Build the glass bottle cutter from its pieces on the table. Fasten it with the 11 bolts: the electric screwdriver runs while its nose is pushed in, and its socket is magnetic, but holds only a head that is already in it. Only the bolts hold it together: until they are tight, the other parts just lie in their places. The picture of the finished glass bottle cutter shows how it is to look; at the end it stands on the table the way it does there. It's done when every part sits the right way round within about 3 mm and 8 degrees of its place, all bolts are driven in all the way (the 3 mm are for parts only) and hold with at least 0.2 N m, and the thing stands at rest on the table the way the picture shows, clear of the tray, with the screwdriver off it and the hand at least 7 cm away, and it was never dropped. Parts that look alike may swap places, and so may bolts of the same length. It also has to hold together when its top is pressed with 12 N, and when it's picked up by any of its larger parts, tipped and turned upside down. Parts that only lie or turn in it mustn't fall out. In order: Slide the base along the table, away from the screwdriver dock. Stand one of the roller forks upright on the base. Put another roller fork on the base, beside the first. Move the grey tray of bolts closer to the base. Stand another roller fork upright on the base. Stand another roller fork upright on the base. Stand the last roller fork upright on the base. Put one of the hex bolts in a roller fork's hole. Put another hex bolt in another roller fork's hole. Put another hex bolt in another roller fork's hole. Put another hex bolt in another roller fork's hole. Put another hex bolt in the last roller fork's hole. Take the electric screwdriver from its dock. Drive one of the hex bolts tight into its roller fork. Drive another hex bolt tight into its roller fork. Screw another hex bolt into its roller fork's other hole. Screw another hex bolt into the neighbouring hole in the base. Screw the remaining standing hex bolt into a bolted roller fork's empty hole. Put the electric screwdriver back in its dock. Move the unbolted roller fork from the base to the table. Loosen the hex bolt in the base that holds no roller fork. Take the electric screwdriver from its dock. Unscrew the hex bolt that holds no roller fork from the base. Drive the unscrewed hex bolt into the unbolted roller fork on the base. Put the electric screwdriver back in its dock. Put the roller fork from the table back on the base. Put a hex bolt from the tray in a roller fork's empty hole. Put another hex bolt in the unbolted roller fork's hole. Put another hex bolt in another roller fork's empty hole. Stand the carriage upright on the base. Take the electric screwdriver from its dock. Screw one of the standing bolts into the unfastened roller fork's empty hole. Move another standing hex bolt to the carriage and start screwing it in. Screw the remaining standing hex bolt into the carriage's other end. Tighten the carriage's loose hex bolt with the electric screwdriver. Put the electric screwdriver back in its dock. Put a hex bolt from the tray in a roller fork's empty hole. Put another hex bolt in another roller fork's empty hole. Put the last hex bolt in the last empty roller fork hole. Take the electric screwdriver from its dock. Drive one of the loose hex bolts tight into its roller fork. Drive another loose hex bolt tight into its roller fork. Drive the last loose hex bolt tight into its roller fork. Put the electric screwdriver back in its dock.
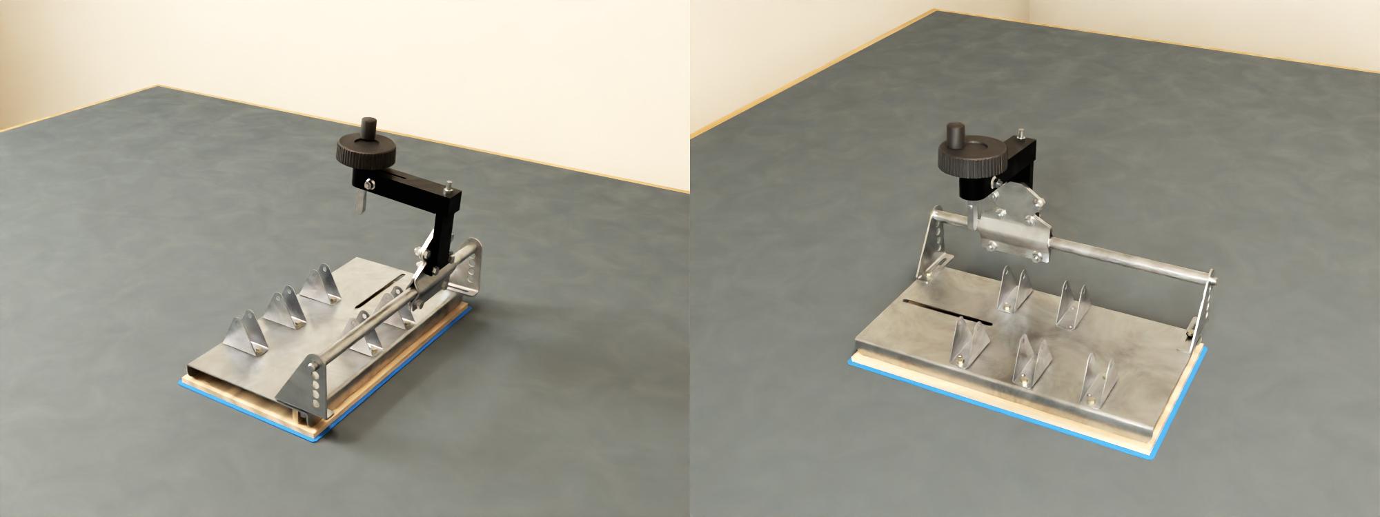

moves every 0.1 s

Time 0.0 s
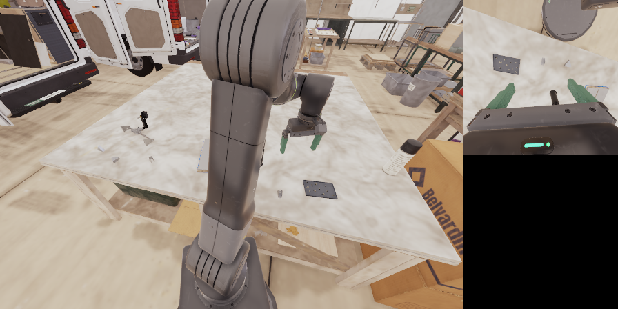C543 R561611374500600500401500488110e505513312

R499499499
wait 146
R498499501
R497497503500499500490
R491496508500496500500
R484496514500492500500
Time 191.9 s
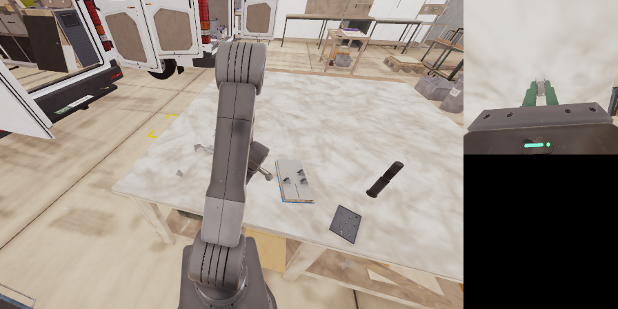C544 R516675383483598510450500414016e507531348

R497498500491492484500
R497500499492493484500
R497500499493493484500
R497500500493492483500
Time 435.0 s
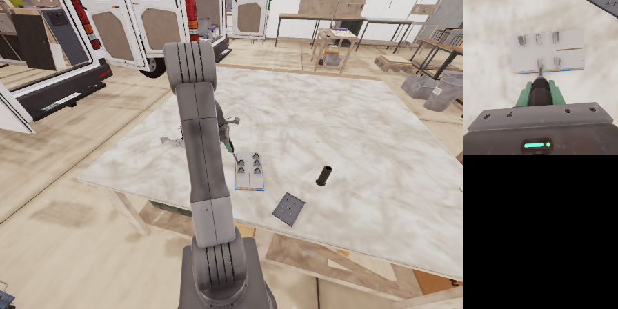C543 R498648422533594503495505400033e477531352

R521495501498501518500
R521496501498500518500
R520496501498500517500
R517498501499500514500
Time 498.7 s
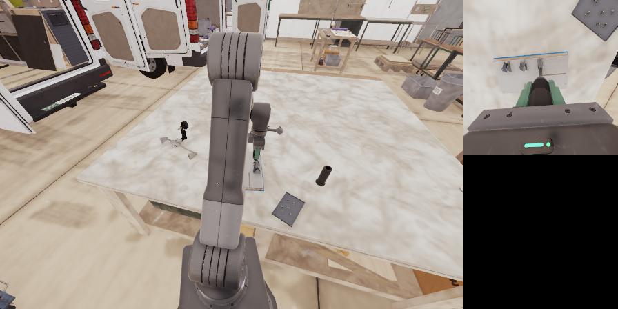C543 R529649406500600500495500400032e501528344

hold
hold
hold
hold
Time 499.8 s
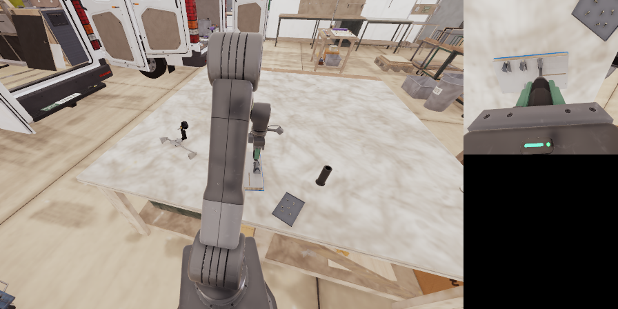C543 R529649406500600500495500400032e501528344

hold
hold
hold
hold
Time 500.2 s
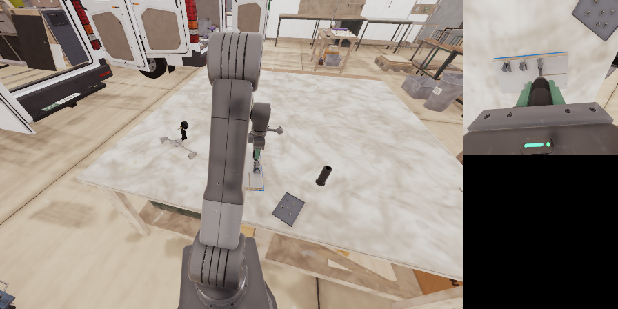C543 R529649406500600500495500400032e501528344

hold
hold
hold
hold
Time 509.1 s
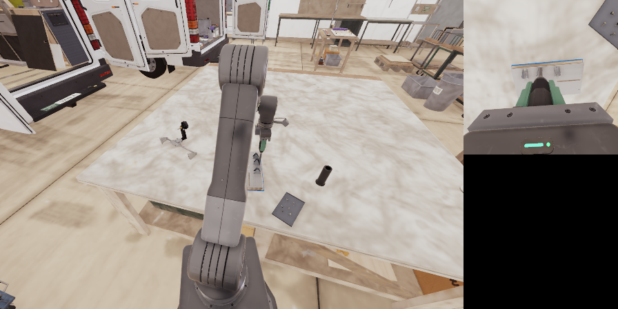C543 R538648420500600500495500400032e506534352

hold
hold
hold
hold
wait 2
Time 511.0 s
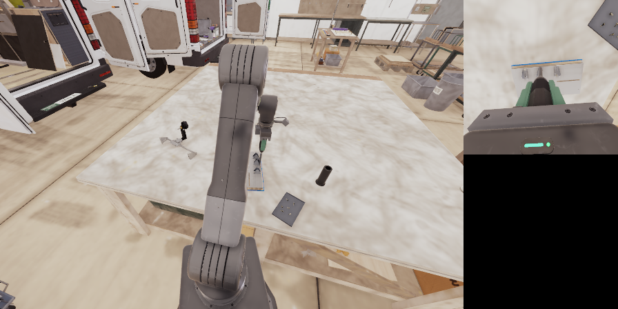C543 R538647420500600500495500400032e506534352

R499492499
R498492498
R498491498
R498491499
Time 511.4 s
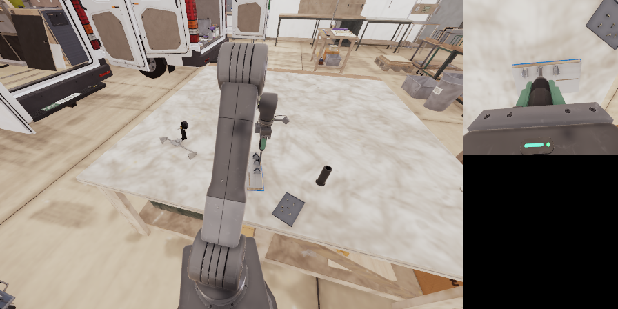C543 R538645419500600500495500400032e505533350

R496488500
R493482500
R490481499
R487487500
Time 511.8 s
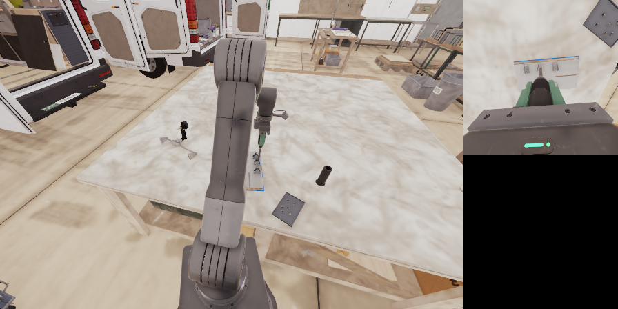C543 R535639420501600500495500400032e503531348

R486498501
R487509501
R491514500
R495512500
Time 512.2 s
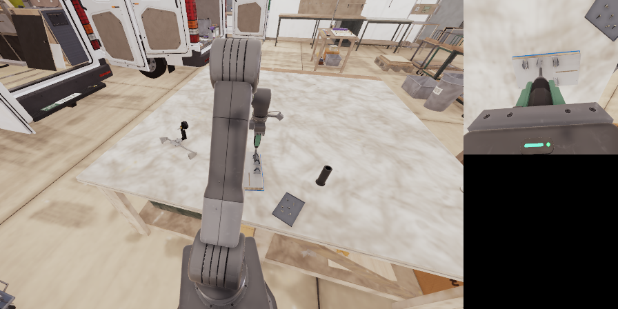C543 R531641420501600500495500400032e501531349

R498507500
hold
hold
hold
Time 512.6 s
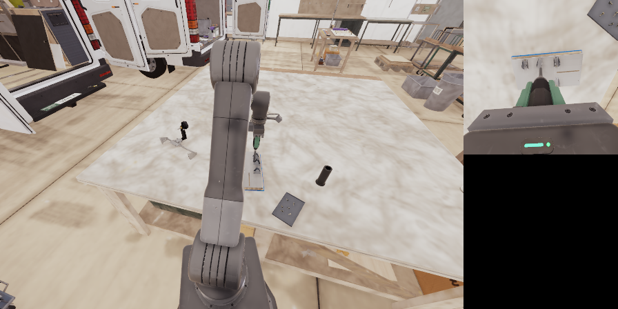C543 R530644421500600500495500400032e501532350

hold
hold
hold
hold
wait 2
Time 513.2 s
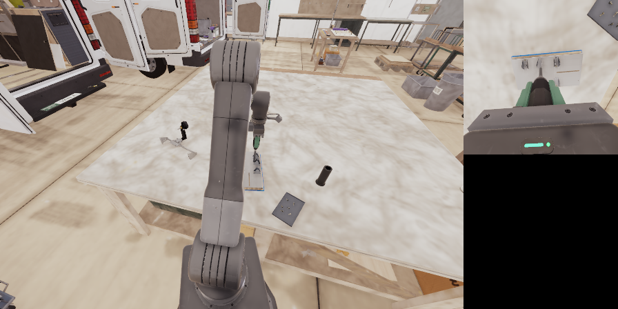C543 R530644421500600500495500400032e501532350

hold
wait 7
R499500499
R499502499
R499504498
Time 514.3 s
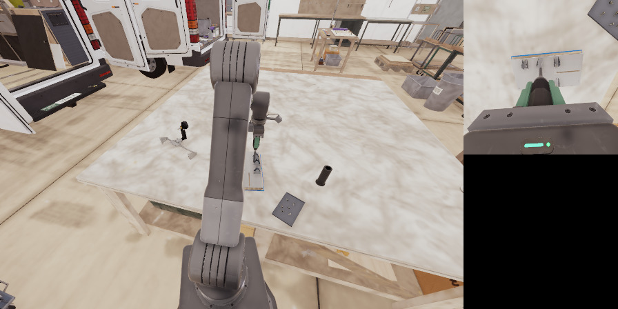C543 R530644421500600500495500400032e501532350

R499504498
R499504498
R499502499
R499501499
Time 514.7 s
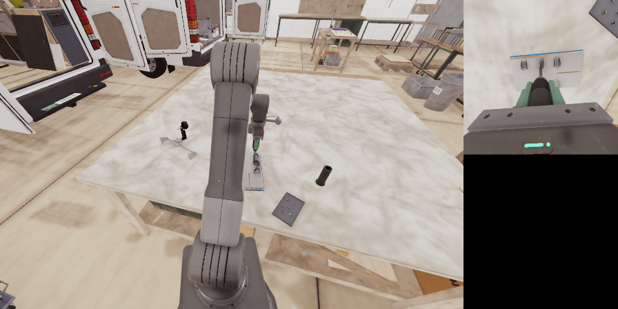C543 R530647420500600500495500400032e501533351

R498500499
hold
R499500498
R501500497
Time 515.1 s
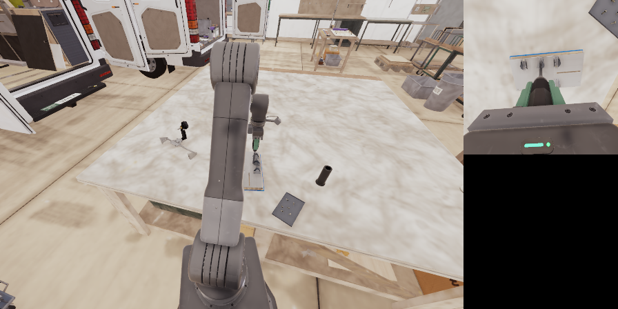C543 R529647420501600500495500400032e501533351

R502500498
hold
R501500500
R500500501
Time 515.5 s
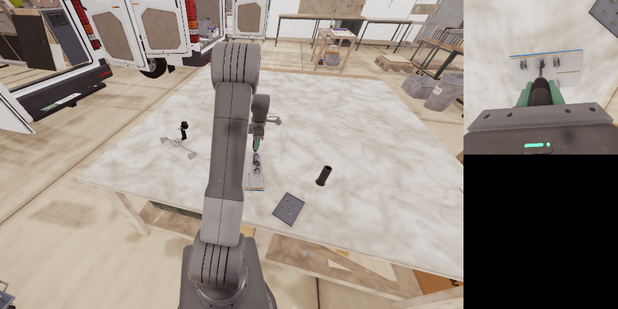C543 R530647420500600500495500400032e502533351

hold
R499501501
R498501500
hold
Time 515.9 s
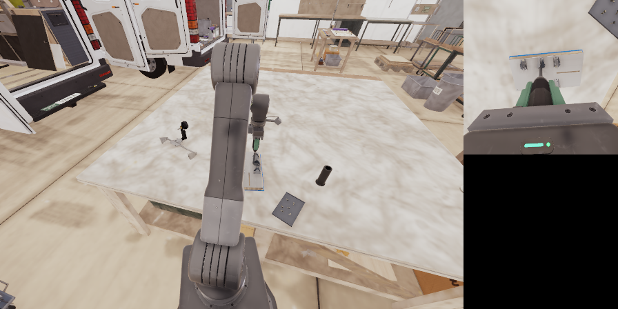C543 R530647421500600499495499400032e502533352

R500501500
hold
hold
hold
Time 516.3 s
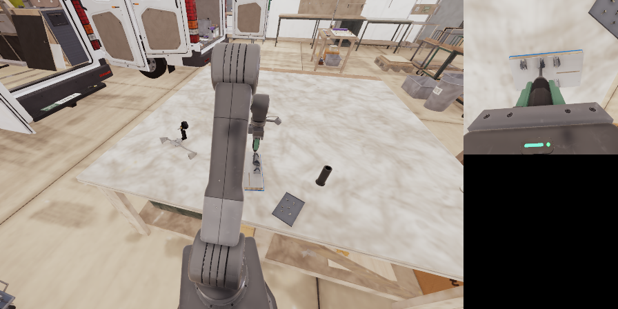C543 R529647421500600499495499400032e502534352

hold
hold
hold
hold
hold
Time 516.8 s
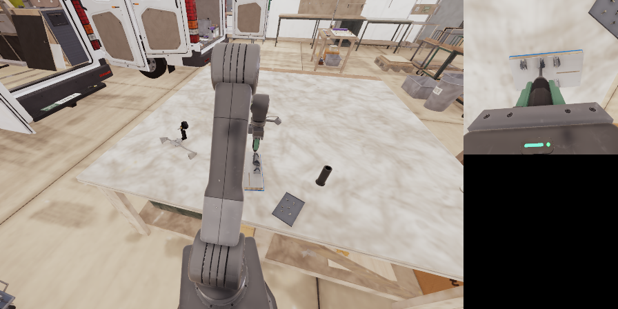C543 R530647421500600499495499400032e502534352

hold
hold
hold
hold
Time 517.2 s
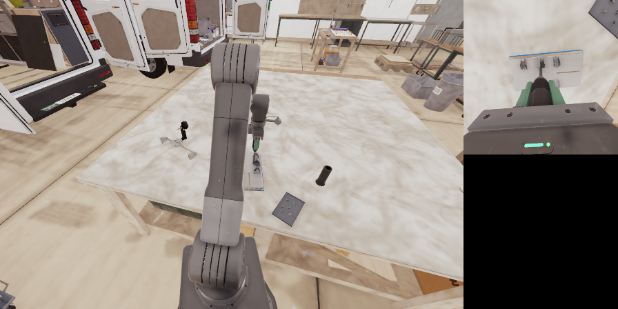C543 R530647421500600499495499400032e502534352

hold
R500500500
R500498499
R500497499
R500497500
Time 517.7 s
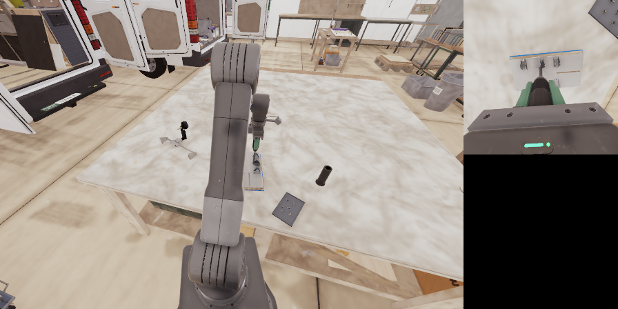C543 R530647420500600499495499400032e502533351

R500496500
hold
hold
hold
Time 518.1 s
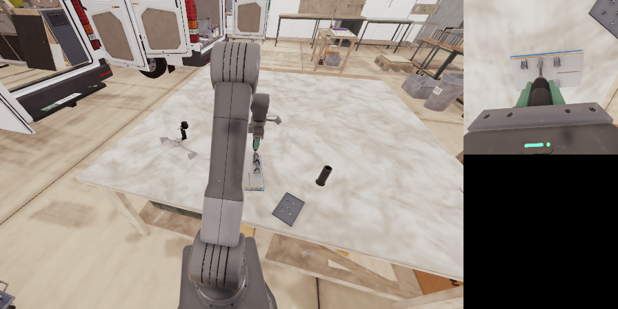C543 R530646421500600500495500400032e502533351

hold
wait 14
R500499498
R500500498
R500501498
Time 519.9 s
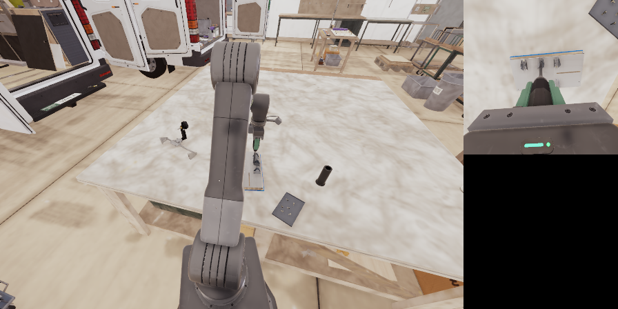C543 R530647420500600500495500400032e502533351

hold
R500501499
R500500499
R501500498
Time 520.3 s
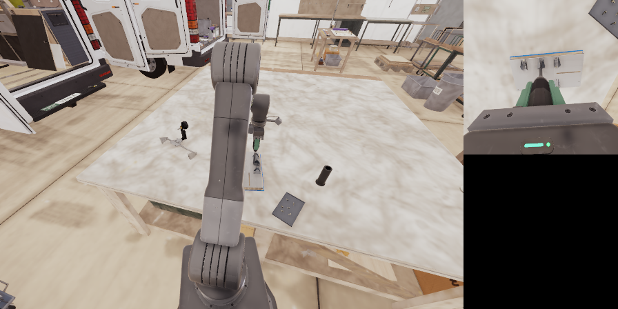C543 R530647420500600500495500400032e502533351

R501500499
hold
R499500501
R498501501
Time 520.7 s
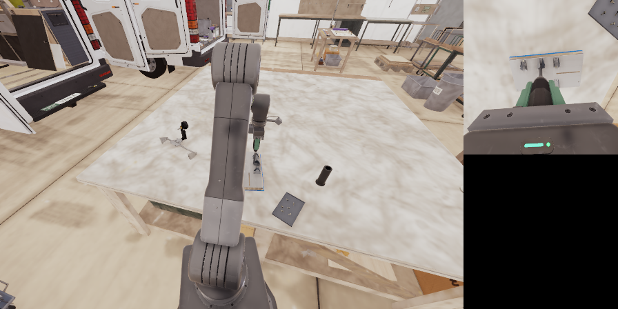C543 R530647420500600499495499400032e502533352

R497501500
R498501499
R499500498
R500500498
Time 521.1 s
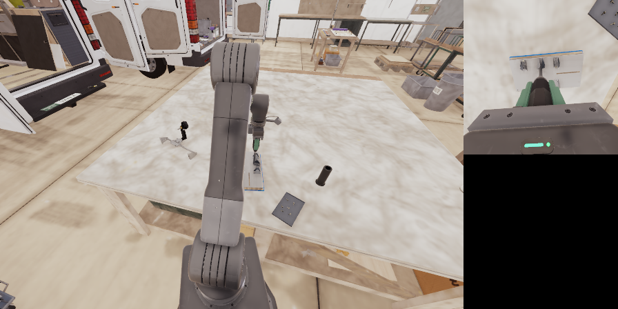C543 R530647420501600500495500400032e501533352

R501500498
R501501499
R500502500
R499502500
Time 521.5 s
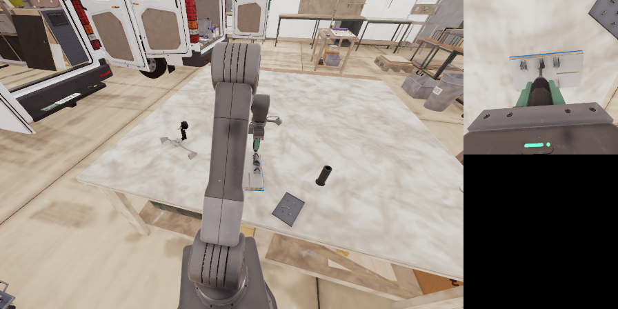C543 R530647420500600499495499400032e502533352

hold
hold
hold
hold
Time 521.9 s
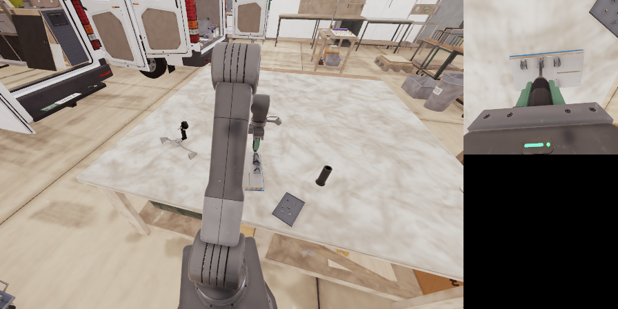C543 R530647420500600500495500400032e502533352

hold
hold
hold
hold
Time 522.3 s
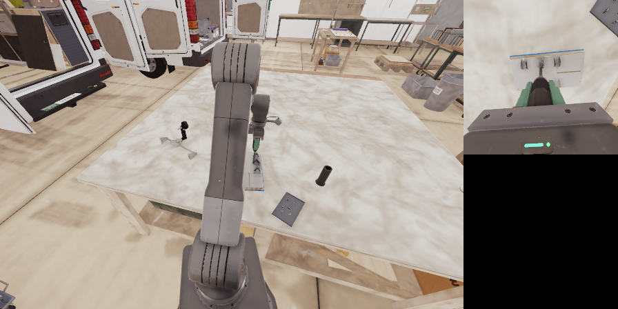C543 R530647421499600500495500400032e502533352

hold
hold
hold
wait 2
R500500499
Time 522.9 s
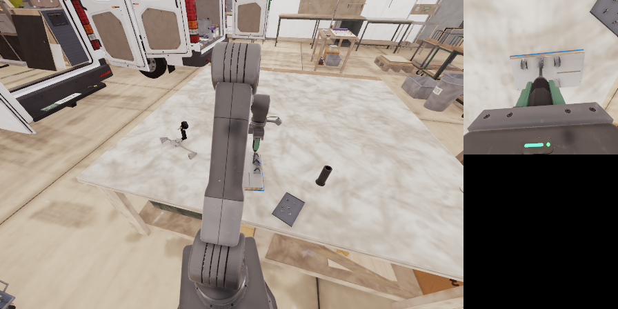C543 R530647421499600500495500400032e502533352

R500498499
R500497499
R500497498
R500496499
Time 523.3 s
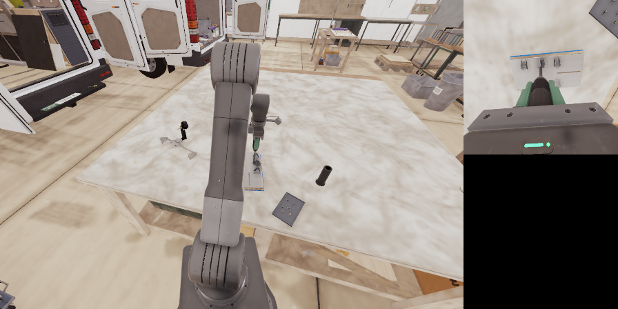C543 R530647420500600500495500400032e502533351

hold
hold
hold
hold
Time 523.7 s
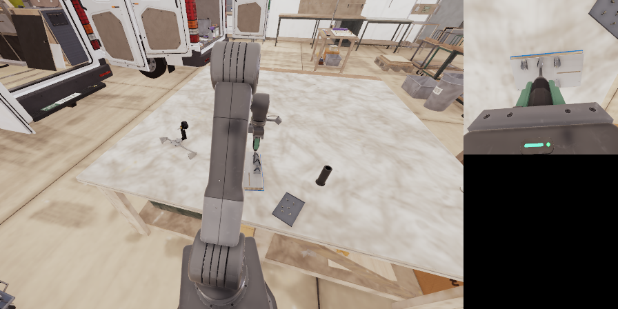C543 R530646420500600500495500400032e502533351

hold
hold
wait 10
R499499498
hold
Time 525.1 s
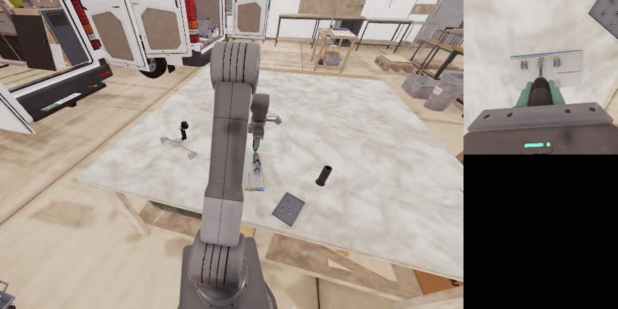C543 R530646420500600500495500400032e502533351

R499499497
R500499498
R500500498
R500501498
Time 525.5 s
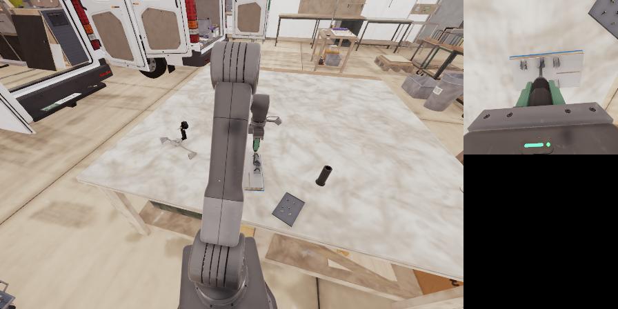C543 R530647420500600500495500400032e502533351

R499500499
R499500500
hold
R498501499
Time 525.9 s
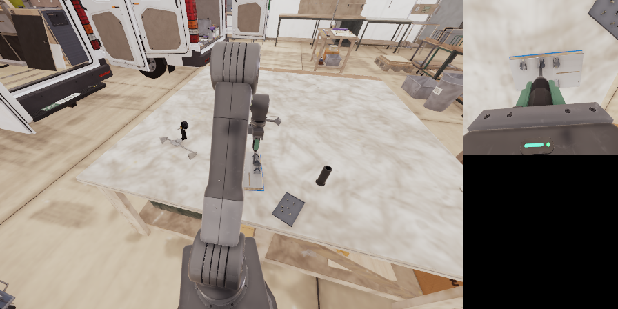C543 R530647420501600499495499400032e502533351

R499501498
R499501497
R500501497
R501501498
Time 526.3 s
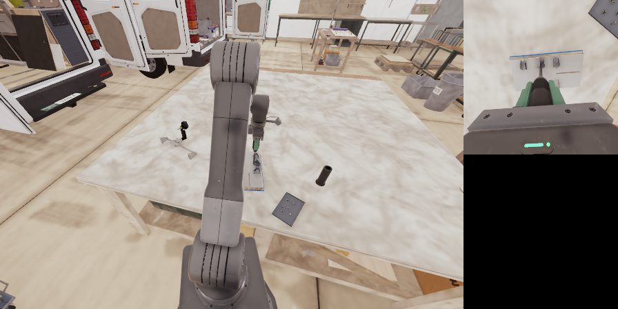C543 R530647420501600501495501400032e501533351

R501500499
R500500500
R499501500
R498501500
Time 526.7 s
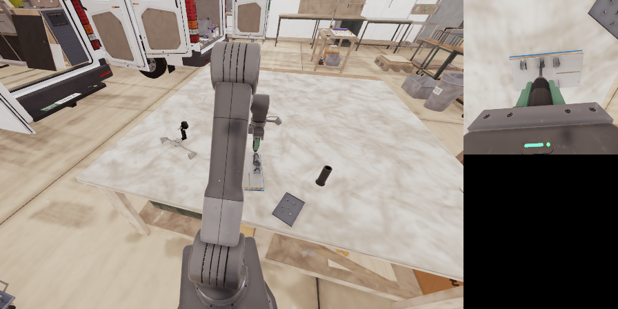C543 R530647420500600500495500400032e502533351

hold
R499502499
R499502498
R499502498
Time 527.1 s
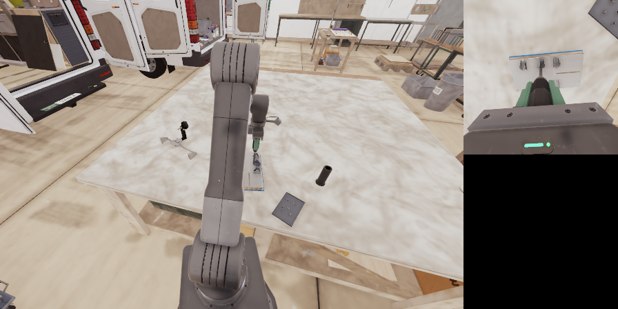C543 R529647420501600500495500400032e501533351

hold
hold
hold
hold
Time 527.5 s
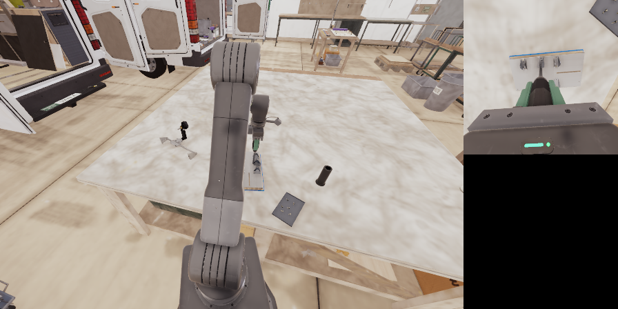C543 R529647420500600500495500400032e502533351

hold
hold
hold
hold
hold
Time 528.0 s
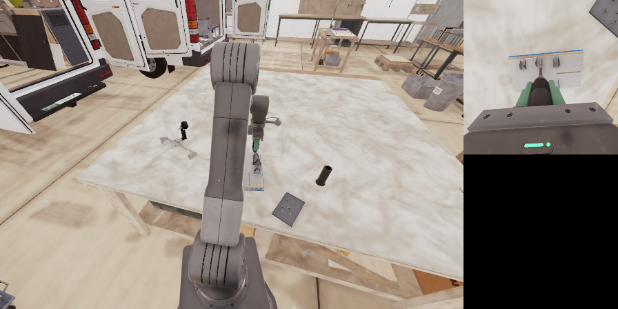C543 R529648420500600500495500400032e502533351

hold
hold
hold
R500500500
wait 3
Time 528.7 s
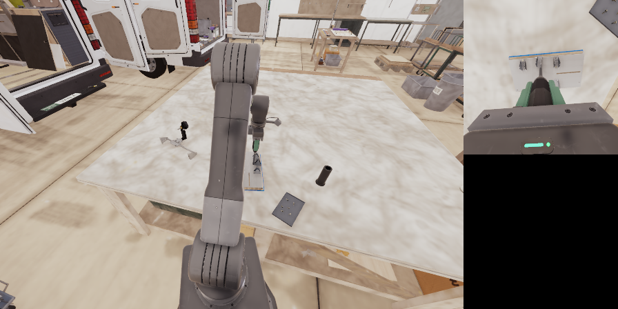C543 R530648420500600500495500400032e502533352

R500500499
hold
R501500501
hold
R499500501
hold
